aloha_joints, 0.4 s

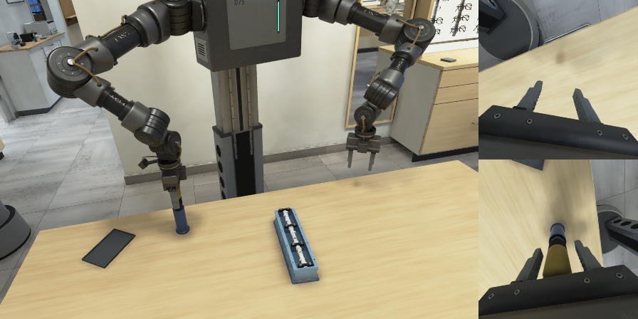R joints 67 63 -122 118 -44 -31 63, 287 -397 137, 0 0 -100, -95 31 0, 62. L joints 69 36 -117 102 -54 -25 105, 401 267 116, 0 0 -100, 73 68 0, 60. Torso joints 935. Base. Camera 1123 -507 744, -80 32 -51, 41 91 -7
[1.202, 0.633, -2.035, 1.783, -0.945, -0.428, 1.833, 0.55, 1.172, 1.097, -2.133, 2.061, -0.772, -0.549, 1.098, 0.57, 0.935, 0.000, 0.000, 0.000]

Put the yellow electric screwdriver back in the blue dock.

[1.202, 0.633, -2.035, 1.784, -0.945, -0.428, 1.833, 0.55, 1.235, 1.135, -2.118, 2.140, -0.862, -0.542, 1.157, 0.57, 0.935, 0.000, 0.000, 0.000]
